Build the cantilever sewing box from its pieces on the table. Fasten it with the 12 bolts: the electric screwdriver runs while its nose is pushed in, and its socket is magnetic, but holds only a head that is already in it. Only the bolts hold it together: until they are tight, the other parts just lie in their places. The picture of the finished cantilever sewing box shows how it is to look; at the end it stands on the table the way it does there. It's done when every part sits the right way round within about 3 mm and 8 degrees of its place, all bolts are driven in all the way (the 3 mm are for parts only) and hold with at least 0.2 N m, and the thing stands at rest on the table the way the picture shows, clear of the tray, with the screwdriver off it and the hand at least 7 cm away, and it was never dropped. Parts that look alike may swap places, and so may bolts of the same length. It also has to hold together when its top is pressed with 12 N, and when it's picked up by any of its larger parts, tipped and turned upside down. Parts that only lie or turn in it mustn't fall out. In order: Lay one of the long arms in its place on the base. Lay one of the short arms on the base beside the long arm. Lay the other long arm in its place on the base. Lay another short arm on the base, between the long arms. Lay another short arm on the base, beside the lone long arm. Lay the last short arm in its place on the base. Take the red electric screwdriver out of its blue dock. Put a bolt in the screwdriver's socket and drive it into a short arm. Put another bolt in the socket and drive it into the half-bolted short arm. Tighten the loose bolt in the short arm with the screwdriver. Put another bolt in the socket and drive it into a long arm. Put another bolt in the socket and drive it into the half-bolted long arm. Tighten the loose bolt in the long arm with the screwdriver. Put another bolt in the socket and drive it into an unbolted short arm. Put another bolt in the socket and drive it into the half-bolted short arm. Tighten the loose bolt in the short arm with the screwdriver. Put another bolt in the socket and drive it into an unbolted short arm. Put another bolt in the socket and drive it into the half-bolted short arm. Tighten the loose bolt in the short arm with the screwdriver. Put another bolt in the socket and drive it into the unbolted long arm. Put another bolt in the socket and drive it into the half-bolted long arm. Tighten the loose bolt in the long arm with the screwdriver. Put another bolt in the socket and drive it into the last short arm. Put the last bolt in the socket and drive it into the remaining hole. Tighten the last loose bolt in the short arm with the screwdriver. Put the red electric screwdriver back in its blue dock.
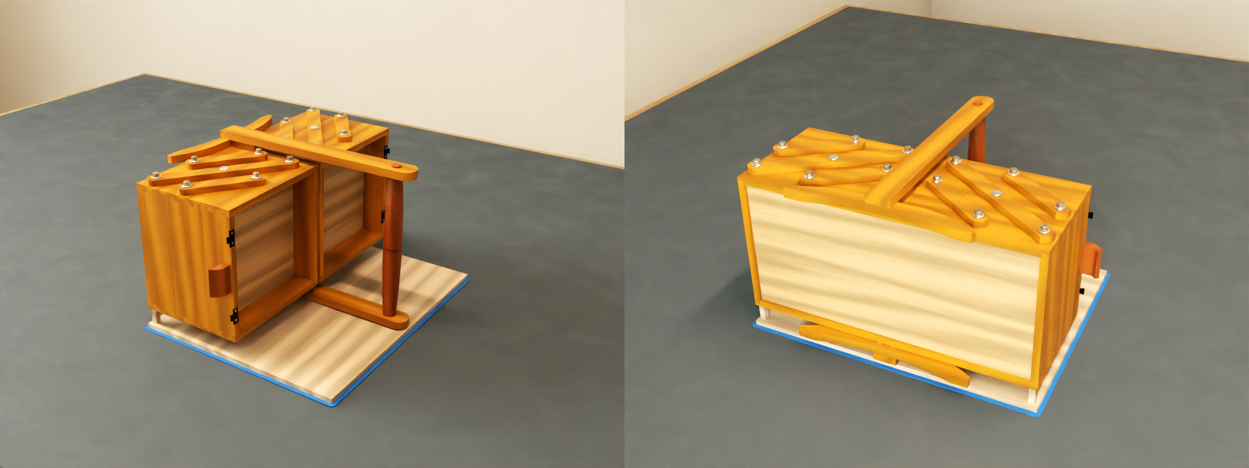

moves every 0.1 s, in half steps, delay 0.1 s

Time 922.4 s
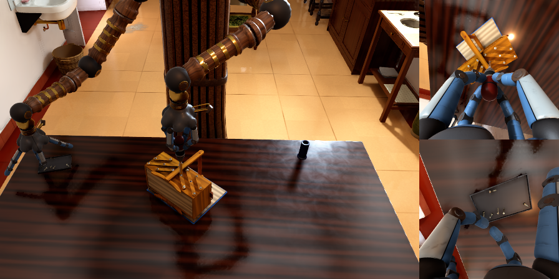C542 R309793540500600500563500423010t500485662i643500660m500515663r354500658e358721633 L475722493498600504587503452028t500523677i522500677m501476678r476500678e558618549

Lt497472481
Lt497472481
Lt497472481
Lt497472481
Lt497472481
Lt497472481
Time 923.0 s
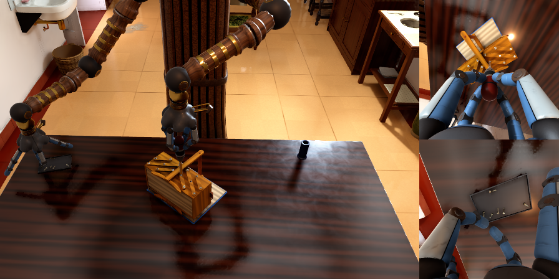C542 R309793540500600500563500423010t500485662i643500660m500515663r354500658e358721633 L475722493498600504587504452028t500523677i522500677m501476678r476500678e558618549

Lt497472481
Lt497472481
Lt497472481
Lt497472481
Lt497472481
Lt497472481
Lt497472481
Lt497472481
Lt497472481
Lt497472481
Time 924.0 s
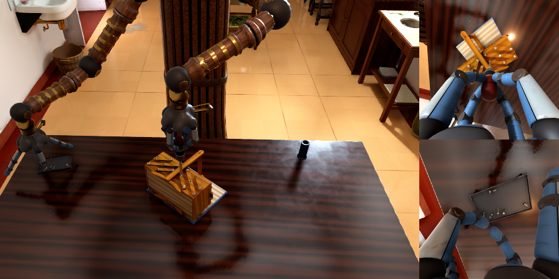C542 R309793540500600500563500423010t500485662i643500660m500515663r354500658e358721633 L475722493498600504587504452028t500523677i522500677m501476678r476500678e558618549

Lt497472481
Lt497472481
Lt497472481
Lt497472481
L500500503t497472481
